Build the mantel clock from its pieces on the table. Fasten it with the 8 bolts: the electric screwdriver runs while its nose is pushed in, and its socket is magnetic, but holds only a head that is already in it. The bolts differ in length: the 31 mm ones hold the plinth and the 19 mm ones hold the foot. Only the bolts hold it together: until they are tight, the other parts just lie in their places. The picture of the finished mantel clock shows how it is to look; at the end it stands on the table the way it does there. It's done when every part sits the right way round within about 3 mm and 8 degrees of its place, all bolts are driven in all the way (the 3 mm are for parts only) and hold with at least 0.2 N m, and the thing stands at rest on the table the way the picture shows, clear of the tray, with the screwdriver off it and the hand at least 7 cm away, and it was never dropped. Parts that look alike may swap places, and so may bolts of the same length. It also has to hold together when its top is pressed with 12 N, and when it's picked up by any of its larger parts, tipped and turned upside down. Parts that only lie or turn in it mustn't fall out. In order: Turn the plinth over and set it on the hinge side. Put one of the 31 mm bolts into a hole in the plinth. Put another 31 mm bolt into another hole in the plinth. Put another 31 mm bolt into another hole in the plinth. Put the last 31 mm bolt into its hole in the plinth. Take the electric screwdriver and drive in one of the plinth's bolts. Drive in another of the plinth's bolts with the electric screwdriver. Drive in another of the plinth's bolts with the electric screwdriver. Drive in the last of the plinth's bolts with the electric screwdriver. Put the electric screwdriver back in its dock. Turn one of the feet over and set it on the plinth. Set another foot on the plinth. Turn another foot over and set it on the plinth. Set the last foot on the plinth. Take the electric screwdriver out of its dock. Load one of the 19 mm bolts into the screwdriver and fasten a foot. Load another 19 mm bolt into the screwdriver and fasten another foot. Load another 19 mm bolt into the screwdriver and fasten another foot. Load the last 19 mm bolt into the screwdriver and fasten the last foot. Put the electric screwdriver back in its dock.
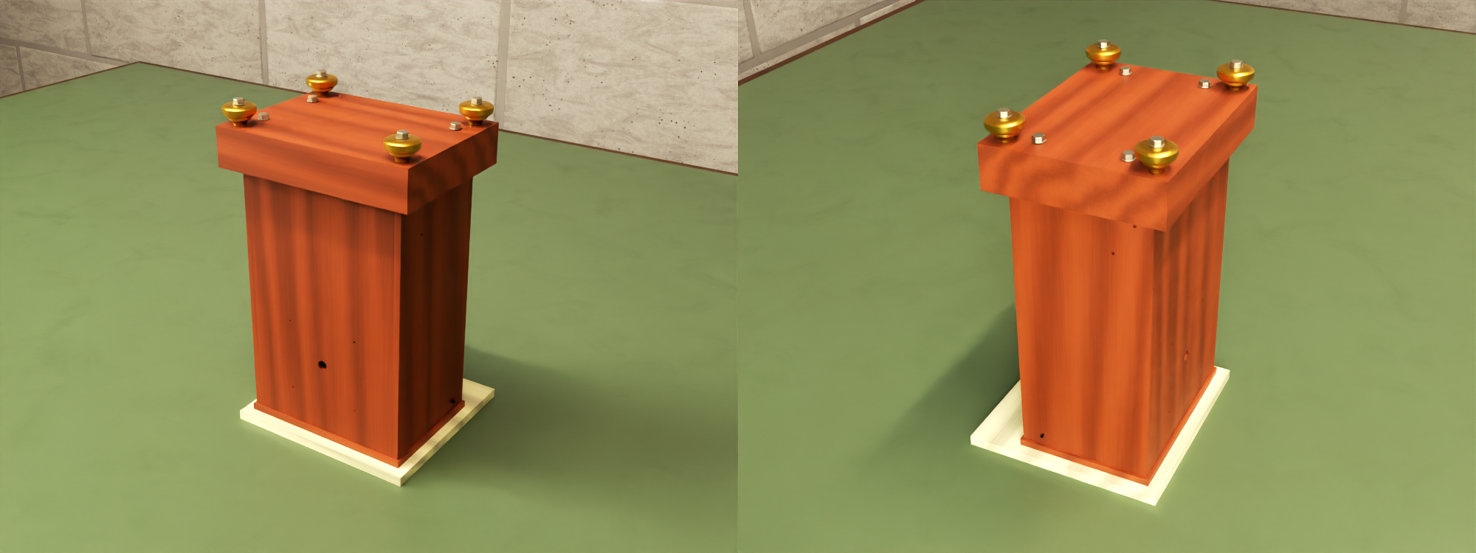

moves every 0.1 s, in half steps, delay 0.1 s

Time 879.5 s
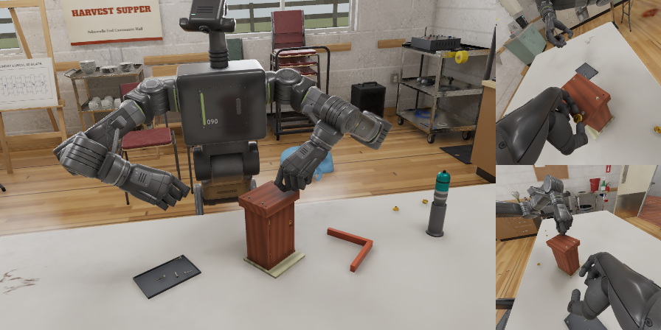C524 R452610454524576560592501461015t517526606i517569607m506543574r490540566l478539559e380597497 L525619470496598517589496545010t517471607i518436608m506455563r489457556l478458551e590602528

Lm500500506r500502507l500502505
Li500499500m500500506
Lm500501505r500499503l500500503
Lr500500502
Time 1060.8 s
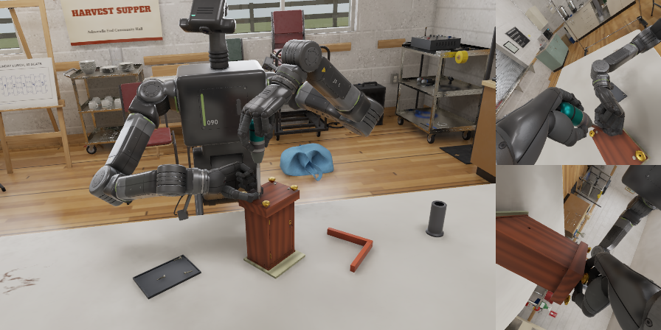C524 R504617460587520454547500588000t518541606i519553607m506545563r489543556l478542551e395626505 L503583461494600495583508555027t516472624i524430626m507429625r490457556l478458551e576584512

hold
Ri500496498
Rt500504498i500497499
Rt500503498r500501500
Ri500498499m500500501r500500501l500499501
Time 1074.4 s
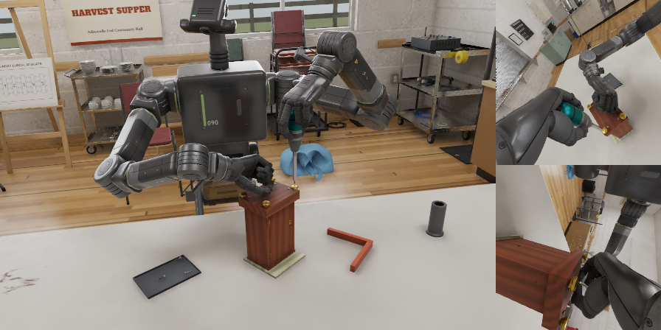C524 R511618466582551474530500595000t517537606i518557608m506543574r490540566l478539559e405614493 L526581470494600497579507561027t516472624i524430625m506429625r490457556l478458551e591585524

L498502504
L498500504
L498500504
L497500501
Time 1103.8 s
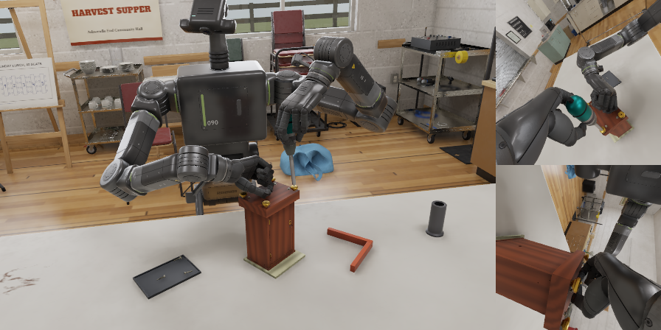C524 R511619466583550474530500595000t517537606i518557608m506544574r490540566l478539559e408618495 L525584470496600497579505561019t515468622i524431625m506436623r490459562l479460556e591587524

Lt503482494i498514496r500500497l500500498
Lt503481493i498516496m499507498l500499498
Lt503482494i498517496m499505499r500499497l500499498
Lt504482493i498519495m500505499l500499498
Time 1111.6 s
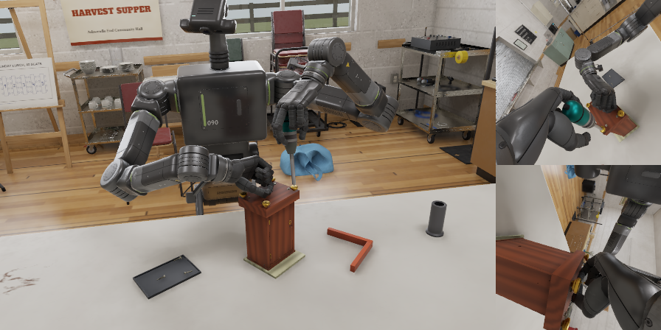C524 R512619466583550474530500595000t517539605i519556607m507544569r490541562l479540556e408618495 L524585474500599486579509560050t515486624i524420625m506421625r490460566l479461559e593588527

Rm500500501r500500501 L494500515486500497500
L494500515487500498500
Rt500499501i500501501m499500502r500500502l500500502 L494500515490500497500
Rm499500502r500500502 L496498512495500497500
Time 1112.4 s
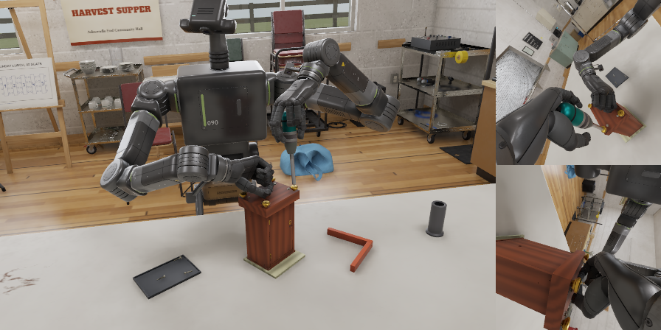C524 R511619466583550474530500595000t517538606i519557607m506543573r490541565l478540559e408618495 L524585476502597476580513559050t515486624i524420625m506421625r490460566l479461559e596589530

Rt501499501r500499501
hold
L495496504498500499500
Ri500500501 L495494506496500498500
L496494507496500498500
hold
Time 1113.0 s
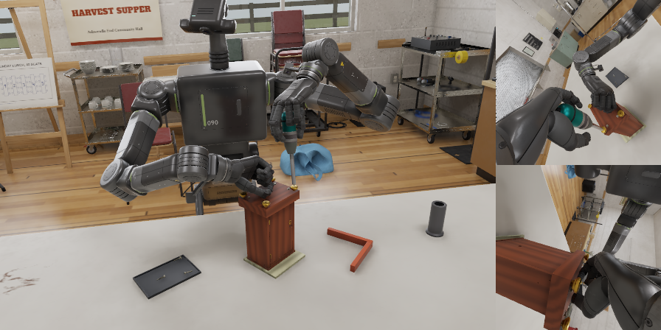C524 R511619466583550474530500595000t517538606i519557608m506543574r490540566l479539559e408618495 L523584477503597475580513559050t515486624i524420625m506421625r490460566l479461559e596588530

hold
L497498501
Ri500500502
hold
hold
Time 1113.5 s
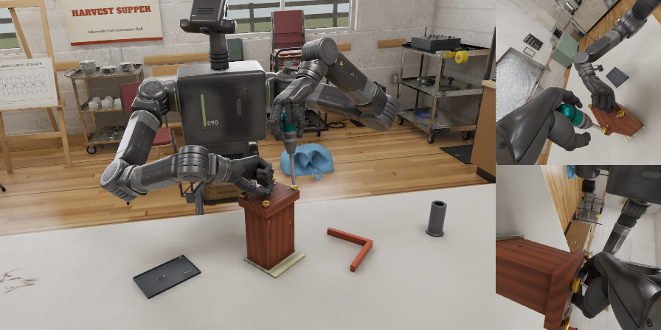C524 R511619467583550474530500595000t517537607i519556608m506543574r490540566l479539559e408618495 L523584477503597474580513559050t515486624i524420625m506421625r490460566l479461559e596588530

Rt502499501
hold
hold
Ri499501501 Lr500500499
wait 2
Ri500502501
hold
Rt502499500
L499500502
hold
Ri499501501 L499500502
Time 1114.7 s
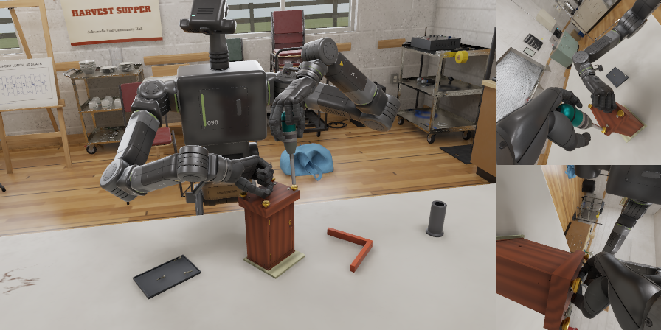C524 R511619466583550474530500595000t517537606i519557608m506543574r490540566l479539559e408618495 L523584477503597474580513559050t515486624i524420625m506421625r490460566l479461559e596588530

Rt502499501
Lr500500501
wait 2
Lt500499500i500501500m500501500
Ri499502501 Lt501492499i499504500m500504499r500500499l500500499
Lt501481497i499509499m500508498r500500497l500500498
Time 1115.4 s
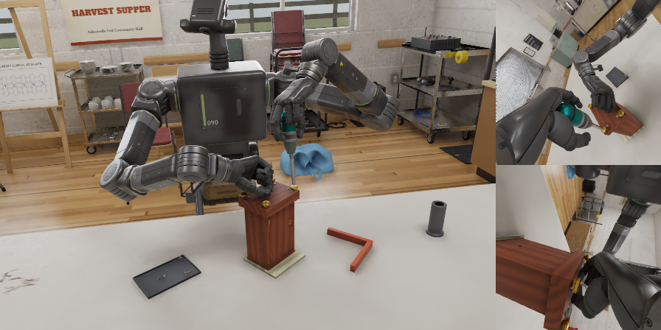C524 R511619466583550474530500595000t517537606i518557608m506543574r490540566l479539559e408618495 L523584477503597474580513559050t515486624i524421625m506421625r490460566l479461560e596588530

Lt502472494i499514498m500513497l501500497
Lt501479495i499512498m500511498r500500497
Lt499512502i500496501m500497502r500500502l500500502
Lt499504501i500498501m500499501
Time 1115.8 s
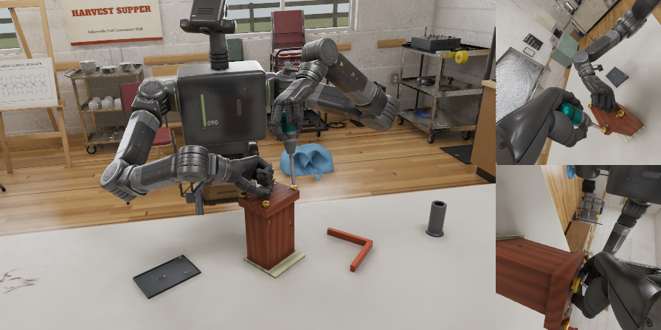C524 R511619466583550474530500595000t517537606i518557608m506543574r490540566l479539559e408618495 L523585477503597474580513559028t516471623i523429624m506428624r490460563l479461557e596588530

Rt502499502 Lt500499500i500501500m500501500r500499500l500499500
Lt501489498i500506499m500505499r500500497l500500497
Lt501482496i499509498m500509498r500500497l501500497
Lt501484496i499508499r500500497l501500498
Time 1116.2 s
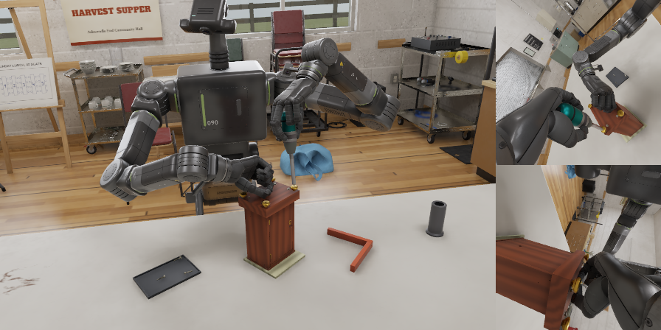C524 R511619466583550474530500595000t517538606i518557608m506543574r490540566l479539559e408618495 L523584477503597474580513559029t516473623i524429625m506428625r490460563l479461557e596588530

Ri500501501 Lt501483495i499509498m500509497r500500497l501499498
Li499510498m499510497l500500498
Lr500500497l500500498
Ri500500501 Lt501483495l500500498
Rt503498501 L499496502t501487497i499507499m500507498r500499497l500499498
Lt500492498i500504499m501504499l500499498
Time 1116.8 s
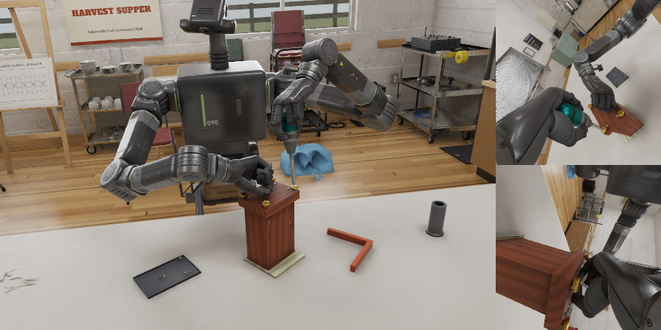C524 R511619466583550474530500595000t517538606i518557608m506543574r490540566l479539559e408618495 L523584477503597474580513559027t515472623i523430625m506429625r490460559l479460553e596588530

Lt500495499i500503499m501503499
Lt500490498i500505499m500505499r499498499l500499500
Lt501481494i499510498m500510497r499498500
Lt503473490i498514496m499514495
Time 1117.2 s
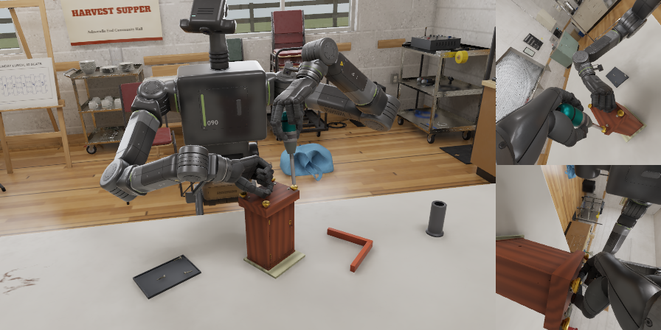C524 R511619466583550474530500595000t517537606i519557608m506543574r490540566l479539559e408618495 L523584477503597474580513559028t515472624i524430625m506429625r490458557l478459552e596588530

Ri499501501 Lr500499499
Lt503473490i498514496m499514495l500500499
Lm500514495
hold
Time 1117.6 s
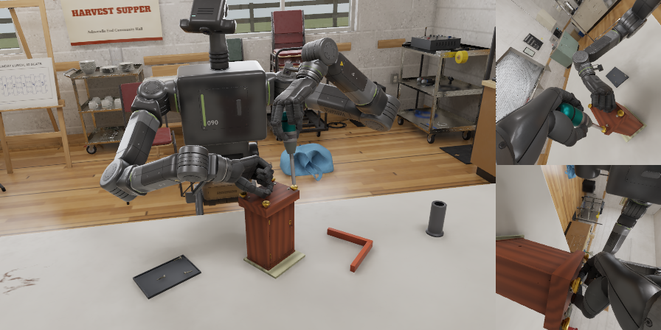C524 R511619466583550474530500595000t517537606i518557608m506543574r490540566l479539559e408618495 L523584477503597474580513559026t515471624i524431625m506429625r490457557l478459552e596588530

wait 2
Lt502473490
hold
Rt503499500
hold
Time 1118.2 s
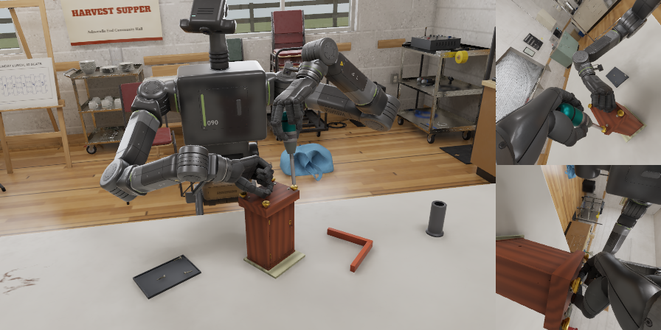C524 R511619466583550474530500595000t517537606i518557608m506543574r490540566l479539559e408618495 L523584477503597475580513559026t516471624i524431625m506429625r490457556l478459551e596588530

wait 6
Rt502500500
hold
hold
hold
hold
Rt502501500
hold
hold
hold
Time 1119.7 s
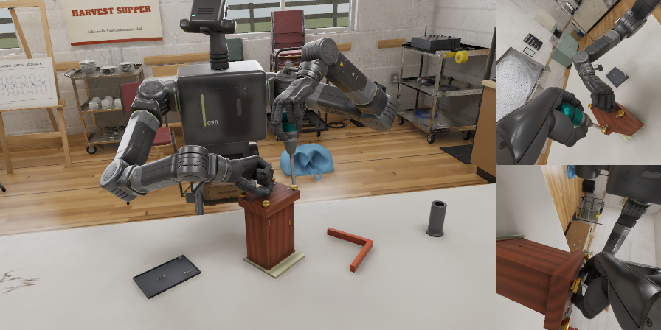C524 R511619466583550474530500595000t518537606i518557608m506543574r490540566l479539559e408618495 L523584477503597475580513559026t516471624i524431625m506429625r490457556l478459551e596588530

L498498499502500501500
L500496496505500503500
L500496491508500502500
L501496489508500502500
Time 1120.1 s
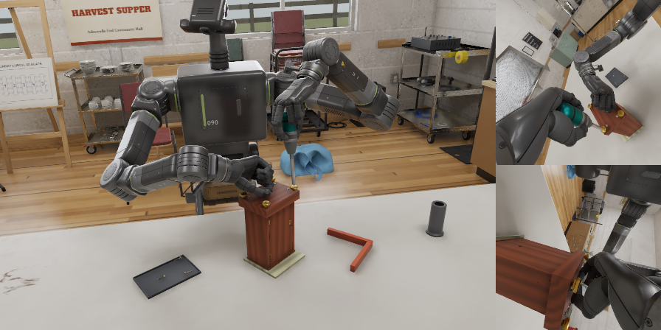C524 R511619466583550474530500595000t518537606i518557608m506543574r490540566l479539559e408618495 L524584476502597477579512559026t515471624i524431625m506429625r490457556l478459551e596588530

L504496488508500502500
L504496488510500503500
L501496489510500503500
L501496489510500503500
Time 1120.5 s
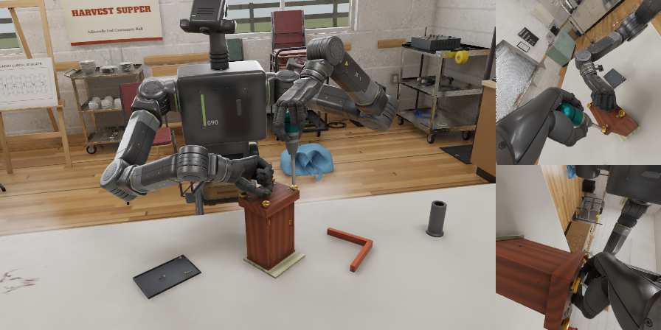C524 R511619466583550474530500595000t518537606i518557608m506543574r490540566l479539559e408618495 L524584474500599484579510560026t515471624i524431625m506429625r490457556l478459551e594588528

L501496489510500503500
L501496489510500503500
Rt502501500 L501496489508500502500
L501496489508500502500
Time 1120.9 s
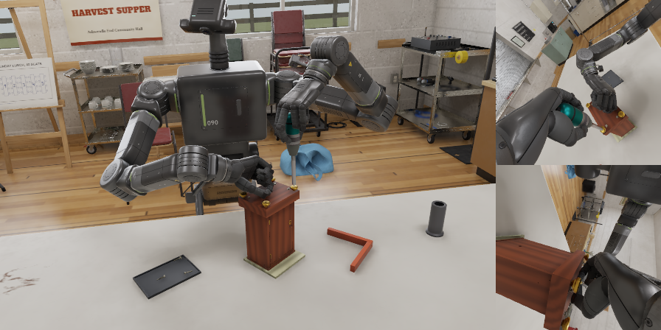C524 R511619466583550474530500595000t518537606i518557608m506543574r490540566l479539559e408618495 L525584472498600492579507561026t515471624i524431625m506429625r490457556l478459551e592587526

L502494492508500502500
L501494494506500501500
L499496497504500502500
hold
